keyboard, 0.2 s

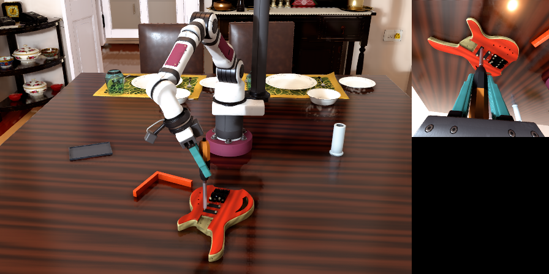R -5 551 983, 42 91 5, -12 0 99, 27. Camera 1467, 0 42 91, 100 1 0

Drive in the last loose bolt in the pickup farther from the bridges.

> a1 f1 x10
